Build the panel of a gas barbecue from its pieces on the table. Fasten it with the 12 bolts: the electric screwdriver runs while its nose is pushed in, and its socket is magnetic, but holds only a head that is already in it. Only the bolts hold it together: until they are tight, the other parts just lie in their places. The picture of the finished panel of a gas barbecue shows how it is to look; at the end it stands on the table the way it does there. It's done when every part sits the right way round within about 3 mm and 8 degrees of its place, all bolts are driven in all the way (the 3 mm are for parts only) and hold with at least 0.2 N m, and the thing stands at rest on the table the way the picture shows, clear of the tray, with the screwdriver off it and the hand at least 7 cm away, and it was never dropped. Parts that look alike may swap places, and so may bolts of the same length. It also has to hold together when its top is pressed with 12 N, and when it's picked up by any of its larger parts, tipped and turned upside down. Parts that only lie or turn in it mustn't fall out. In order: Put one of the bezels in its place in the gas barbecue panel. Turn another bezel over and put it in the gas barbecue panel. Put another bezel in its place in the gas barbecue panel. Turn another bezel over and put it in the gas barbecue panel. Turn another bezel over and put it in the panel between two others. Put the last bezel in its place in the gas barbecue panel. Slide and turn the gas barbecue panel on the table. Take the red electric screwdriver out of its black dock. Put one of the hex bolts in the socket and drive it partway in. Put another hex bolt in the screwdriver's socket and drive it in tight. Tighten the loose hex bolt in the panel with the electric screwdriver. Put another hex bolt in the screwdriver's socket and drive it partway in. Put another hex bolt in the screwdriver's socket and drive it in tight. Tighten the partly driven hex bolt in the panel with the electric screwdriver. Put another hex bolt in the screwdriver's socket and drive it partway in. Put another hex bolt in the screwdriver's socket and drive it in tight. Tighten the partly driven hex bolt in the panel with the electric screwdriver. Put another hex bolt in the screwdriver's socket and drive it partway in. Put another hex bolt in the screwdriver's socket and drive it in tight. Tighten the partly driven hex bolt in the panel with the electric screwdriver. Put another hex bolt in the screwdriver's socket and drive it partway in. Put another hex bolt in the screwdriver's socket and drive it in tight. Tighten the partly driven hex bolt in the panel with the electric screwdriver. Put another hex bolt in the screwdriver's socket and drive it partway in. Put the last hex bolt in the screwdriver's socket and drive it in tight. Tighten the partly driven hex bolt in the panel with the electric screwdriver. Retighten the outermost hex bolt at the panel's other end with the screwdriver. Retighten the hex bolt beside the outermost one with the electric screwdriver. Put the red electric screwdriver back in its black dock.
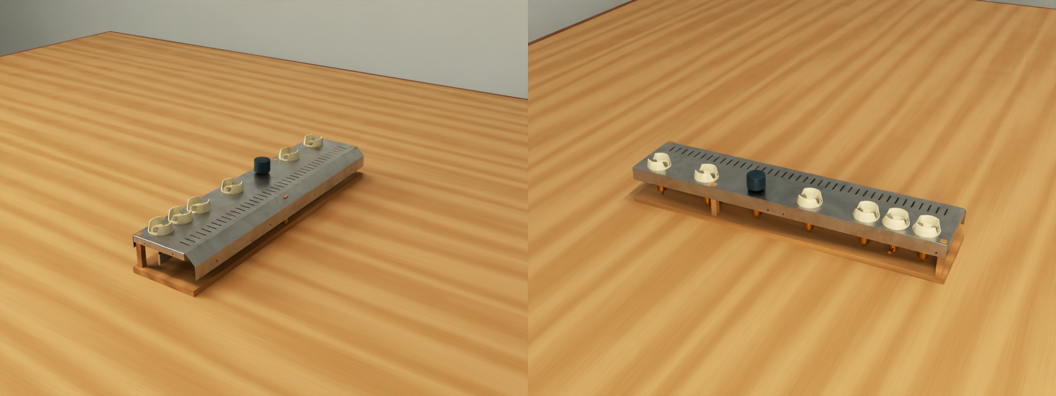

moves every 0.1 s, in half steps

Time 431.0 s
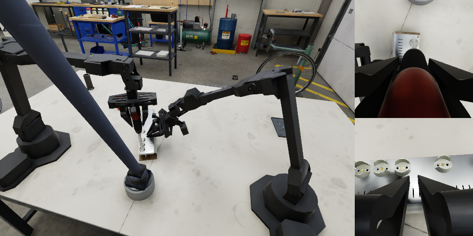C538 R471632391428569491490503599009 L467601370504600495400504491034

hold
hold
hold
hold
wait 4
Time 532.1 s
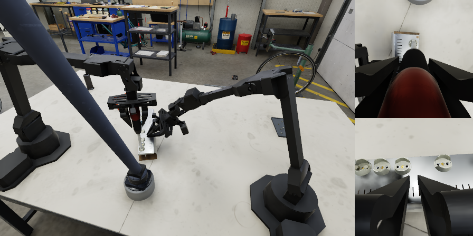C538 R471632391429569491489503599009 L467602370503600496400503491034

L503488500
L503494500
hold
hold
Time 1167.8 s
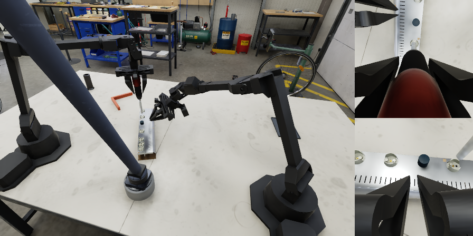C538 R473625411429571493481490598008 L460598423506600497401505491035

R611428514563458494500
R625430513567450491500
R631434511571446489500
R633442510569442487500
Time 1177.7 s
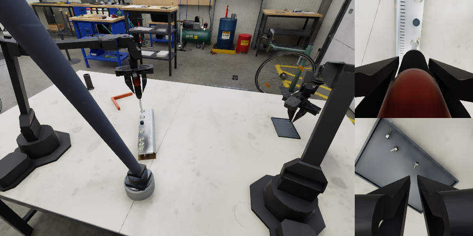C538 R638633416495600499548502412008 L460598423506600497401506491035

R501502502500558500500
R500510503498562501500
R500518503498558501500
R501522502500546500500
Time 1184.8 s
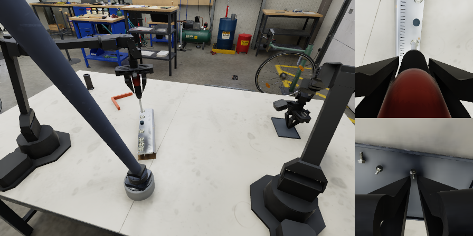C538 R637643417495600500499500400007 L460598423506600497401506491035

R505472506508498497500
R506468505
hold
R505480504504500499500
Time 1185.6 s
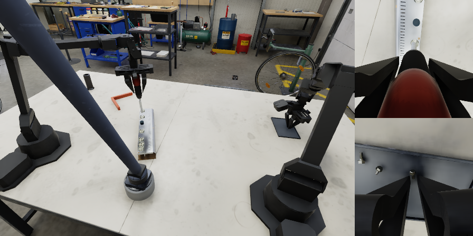C538 R638643416494600500500500400008 L460598423506600497401506491035

R501502502
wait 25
R501500502502500499500
R504492505
R503484508503500498492
hold
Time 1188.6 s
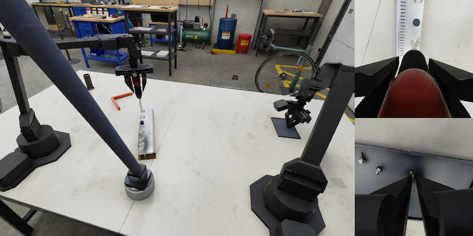C538 R638643416495600500500500400002 L460597423506600497401506491035

R503482508
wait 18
R504484509
hold
hold
hold
hold
hold
hold
hold
hold
hold
hold
R504482509 L502472499
R505474511508500497500 L506470495503496493500
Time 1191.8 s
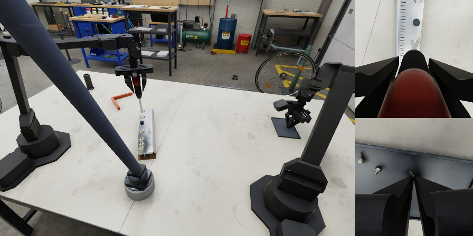C538 R637643416494600500500500400002 L460597423506600497401506491035

R507464513 L512464489501494494500
R505456514 L521452475501486494500
R502448513508502497500 L532442459500478493500
R491444511507508500500 L541436441497468492500
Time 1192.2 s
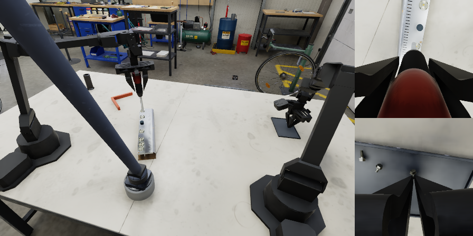C538 R637641416494600499500499400002 L462593419507600497402507481035

R474444509507514503500 L547432429497462492500
R450442509509524509500 L548434426497458492500
R429442507508532514500 L544440431497462492500
R404448503505544521500 L536450444497470492500
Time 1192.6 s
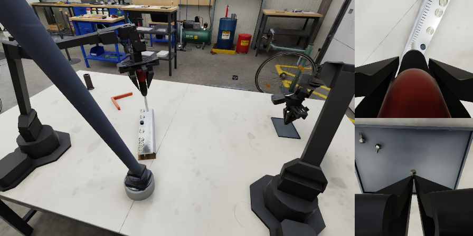C538 R632637416490599501488500401002 L469586409510599497409507460035

R387454500503554525500 L526458461500478493500
R371456499501560529500 L516468478500486493500
R364456499499564533500 L510476490
R360456500495566533500
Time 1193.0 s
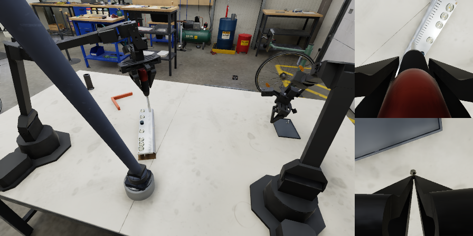C538 R610632416473596505452491412002 L472583404511599497413508451035

R360458500491566536500
R357458500484566536500
R354458499481564538500
R354458496475562538500
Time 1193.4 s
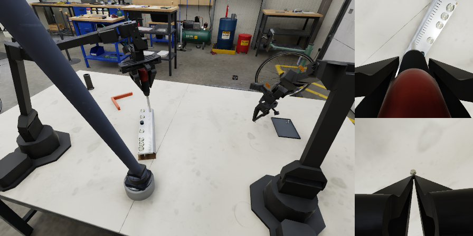C538 R588629415457590507427470439002 L472583404511599497413508451035

R355458493472560537500
R358458494468560538500
R360458494464560538500
R360460494458558538500
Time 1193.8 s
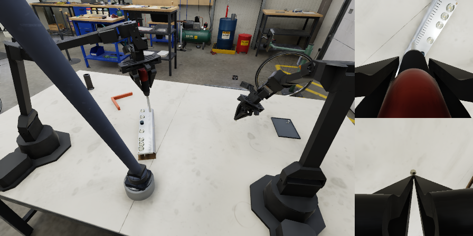C538 R565625414441581506421444476002 L472583404511599497413508451035

R361462492452556537500
R360470490447554536500
R357478490441552535500
R358480494437550533500
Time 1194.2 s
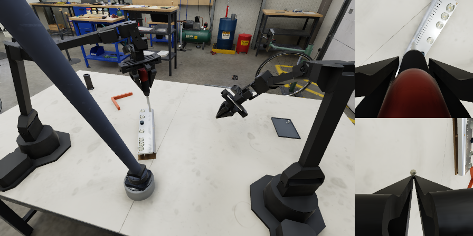C538 R546622413430571504430430514002 L472583404511599497413508451035

R357476497435548532500
R356468498433546531500
R357462500433542531500
R357464497431540527500
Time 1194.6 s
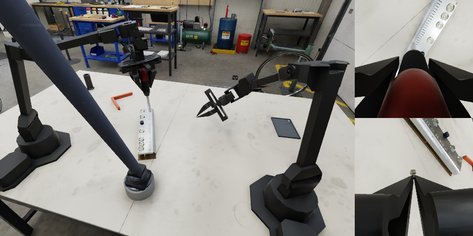C538 R524620411419559498451435559002 L472583404511599497413508451035

R356464495427538525500
R358464494426536524500
R359464493425532522500
R365468494429528521500
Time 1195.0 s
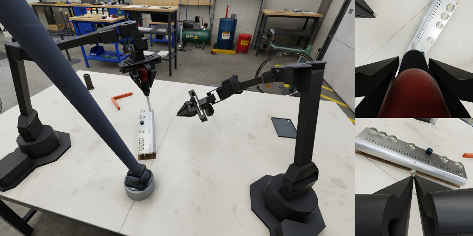C538 R500616408411545492476469592002 L472583404511599497413508451035

R372474493437524518500
R386478496449520515500
R398482499461514514500
R418486500475510510500
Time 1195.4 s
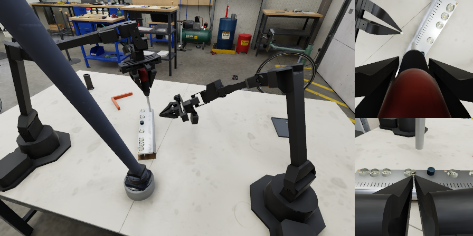C538 R484615407408537489487496599002 L472583404511599497413508451035

R438490503487506507500
R456492504
R466490505
R479488505501502504500
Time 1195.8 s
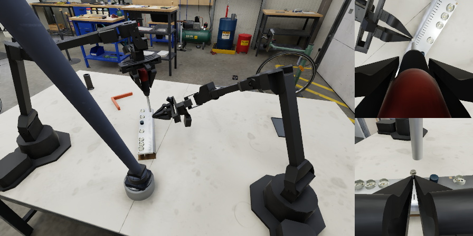C538 R476617406407535489489502599002 L472583404511599497413508451035

hold
hold
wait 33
R493480507 L500478500
R493474507502500503500 L497472500503500493500
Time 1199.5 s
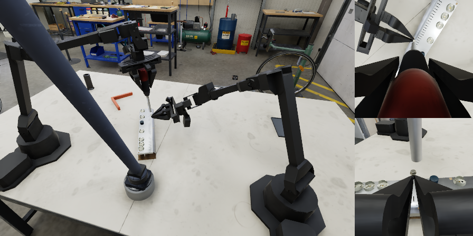C538 R475617406407534489489502599002 L472583404511599497413508451035

R491470509
R491468509
R490456507506498505500
R492444506509498506500
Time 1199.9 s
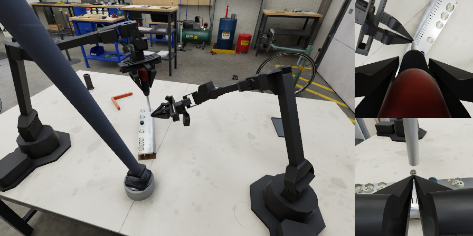C538 R475615407407534489490503599002 L472583404511599497413508451035

R492440503
R494440502
R494440502509500509500 L497472500503504493500
R492444503 L497472500503510493500
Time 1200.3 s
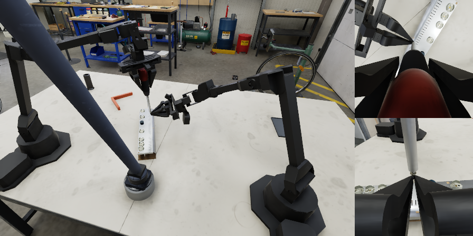C538 R475614407407535489489503599002 L472583404511599497413508451035

L497472500503516493500
L500472497501518492500
R494448505 L502472499500504490500
R494448505509500509500 L504472499500486490500
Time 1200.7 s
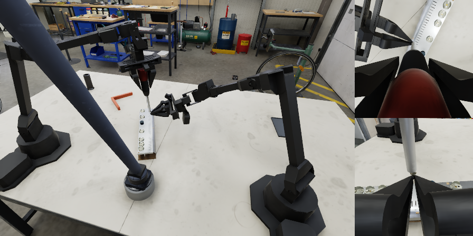C538 R475613407407534489489503599002 L472583404511599496409508458035

L502474503499472491500
L501474504500466493500
L498474504501476494500
R495446506 L495476504504492495500
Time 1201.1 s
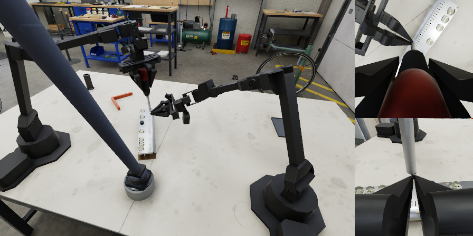C538 R475613407407534489489503599002 L472583404511599496417507444035

L494476502504512495500
L495476496504528495500
L496476495504534492500
L499474496503534490500
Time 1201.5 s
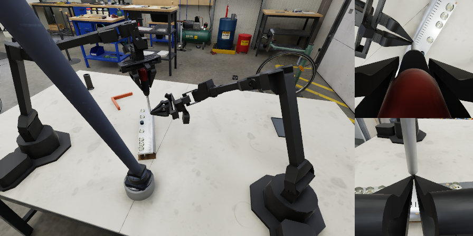C538 R474613407407534489489503599002 L472583404511599497412508454035

R496448505 L502474499503516490500
L503474500501494492500
L502474503500472493500
L500476503501464494500
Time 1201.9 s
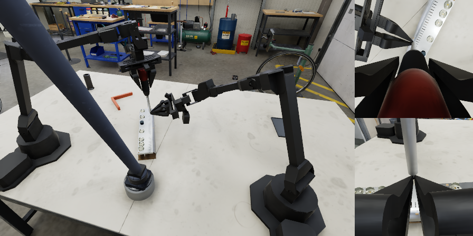C538 R474613407407534489489502599002 L472583405511599496411508455035

L497476502501480494500
R496448505 L496478501504506495500
L496478501505528494500
R496444505509500509500 L497480500505538494500
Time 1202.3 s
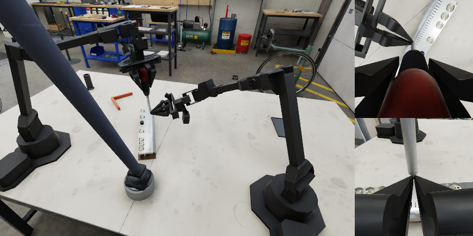C538 R474613407407534489489503599002 L472583404511599497412508453035

L499480498505534494500
R494442505510500510500 L499482498503524493500
R494440505 L499482498501500494500
L499482498496476495500
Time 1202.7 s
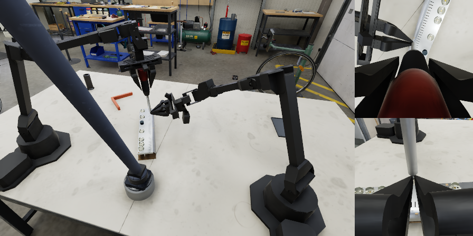C538 R475613408407534489489502599002 L472583404511599497406509466035

L499482498495452496500
L499482498493440497500
L499482498495454496500
L499482498499482496500
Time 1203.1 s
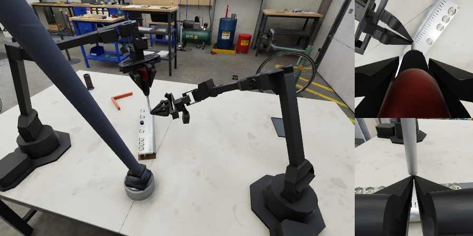C538 R474613407407534489489502599001 L472583404511599497420507441035

hold
hold
R496446505507502510500 L499478498501504494500
R496452505506502508500 L499476498503502493500
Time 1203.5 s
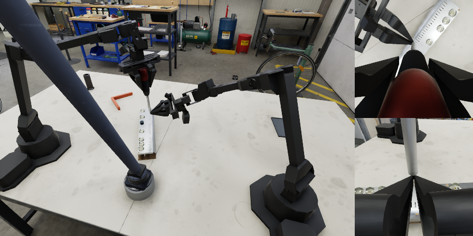C538 R474613407407534489489502599001 L472583404511599497420507440035

R496454505 L499474498
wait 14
R498456504
hold
hold
hold
hold
hold
hold
hold
hold
hold
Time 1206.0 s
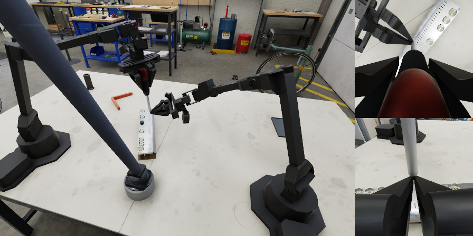C538 R474612408406534489489502599001 L472583405511599497420507441035

hold
hold
R498456504506500505514
R498458504506500505508
hold
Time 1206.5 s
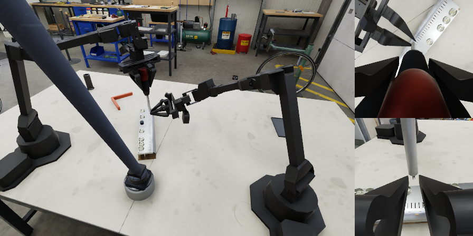C538 R474612408406534489489503599012 L472583405511599497420507441035

R498456504
hold
hold
hold
hold
R498456504507500507500
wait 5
R498468504506500505500 L500478497
R500486503502500503500 L502480499501500494500
R500496503501500502500
R501500504 L500476500
R496502505 L498468501
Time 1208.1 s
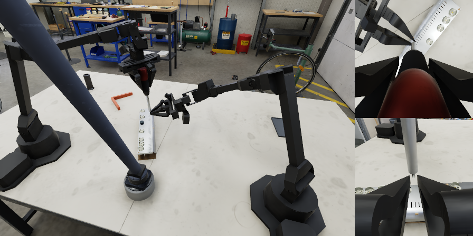C538 R474613408407534489489502599008 L472583405511599497420507441035

R492502506503500498500 L492456503503504490500
R484504509505500489500 L487460512503510490500
R478510514506500478500 L480474527504518492500
R471520514508498467500 L470488544505528494500
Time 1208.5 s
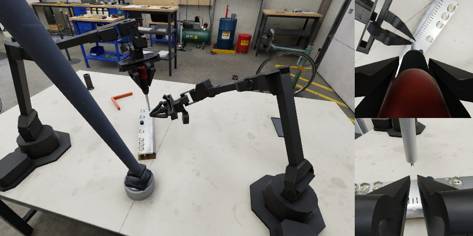C538 R474616408409540489490504599008 L471582406511599497417507445035

R469530515511498457500 L460502561506538495500
R469534515513498456500 L453514571506546495500
R472536515514496458500 L449524576509552496500
R476534515513496466500 L451528572508550494500
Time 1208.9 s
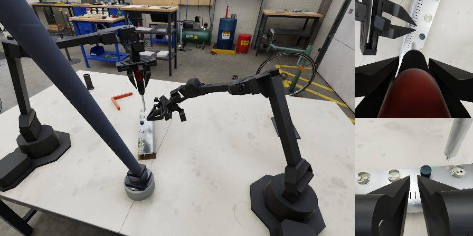C538 R469625410423563490490504599008 L464590417507600496404506472035

R482532513511498477500 L460528564508542494500
R488524511 L471522548506530495500
R490514510 L480514534505520494500
R491504509 L490506520
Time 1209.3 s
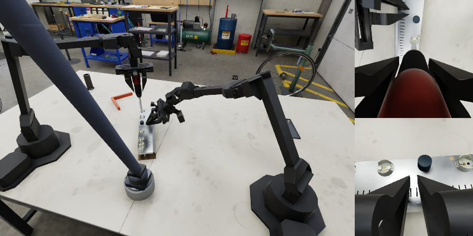C538 R468631411429569491490503599008 L459598425505600497401505490035

R493496507 L495500511
L499492506
R494492505
hold
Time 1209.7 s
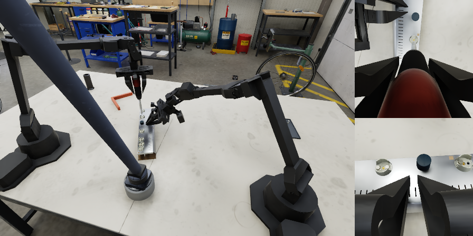C538 R468631411428569491490502599009 L459600426506600497401505491035

hold
hold
hold
hold
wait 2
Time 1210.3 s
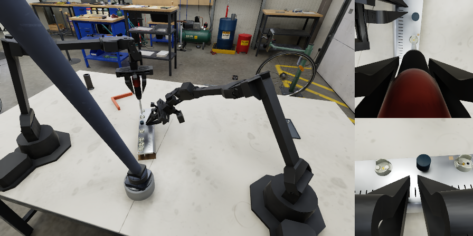C538 R468631411428569491490502599009 L459600426506600497401505491035

hold
hold
hold
hold
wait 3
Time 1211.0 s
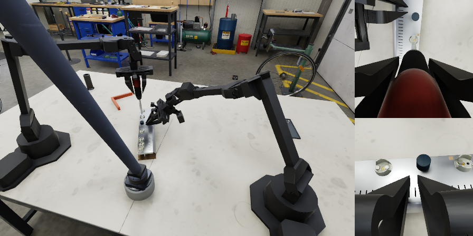C538 R468631411428569491490502599009 L459600426506600497401505491035

hold
hold
hold
hold
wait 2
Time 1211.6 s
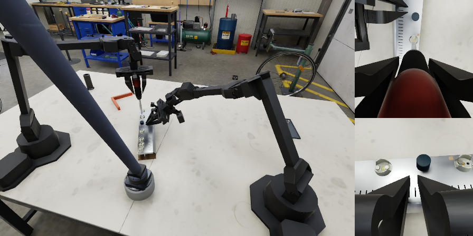C538 R468631411428569491490502599009 L459600426506600497401505491035

hold
hold
hold
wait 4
L501478502
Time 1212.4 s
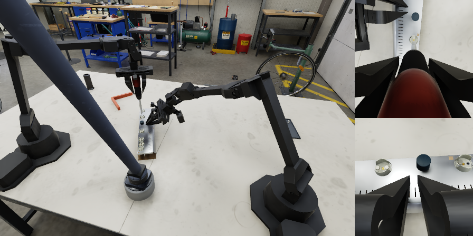C538 R468631411428569491490502599009 L459600426506600497401505491035

R495492504 L501486502
L503490500
L503490500
hold
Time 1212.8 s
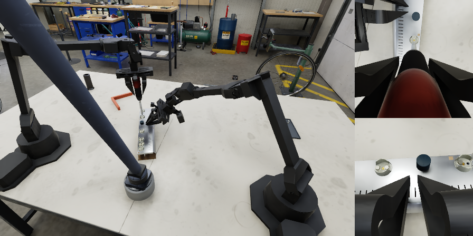C538 R468631411428569491490502599009 L459602426506600497401506491035

hold
hold
hold
hold
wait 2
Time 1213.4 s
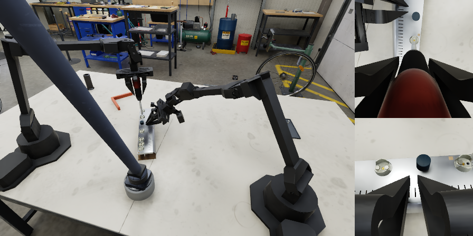C538 R468631411428569491490502599009 L459602426506600497401506491035

hold
hold
hold
hold
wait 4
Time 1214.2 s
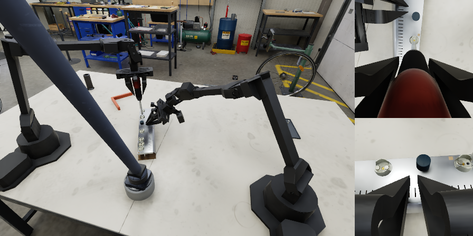C538 R468631411428569491490502599009 L459602426506600497401506491035

hold
hold
hold
hold
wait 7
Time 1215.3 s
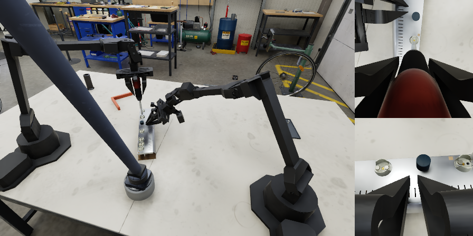C538 R468631411428569491490502599009 L459602426506600497401506491035

hold
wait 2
L500484500
L500486500
hold
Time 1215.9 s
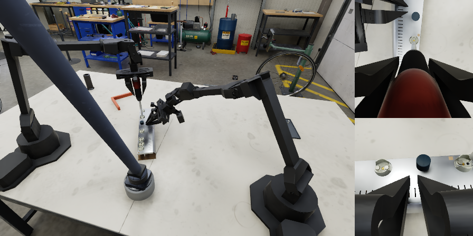C538 R468631411428569491490502599009 L459603426506600497401506491035

hold
hold
hold
hold
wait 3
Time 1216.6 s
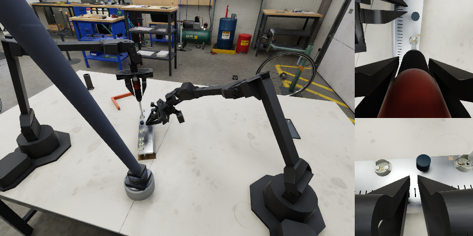C538 R468631411428569491490502599009 L459603426506600497401506491035

hold
hold
hold
hold
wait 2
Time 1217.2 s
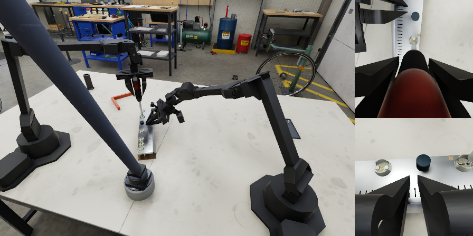C538 R468631411428569491490502599009 L459603426506600497401506491035

hold
hold
hold
hold
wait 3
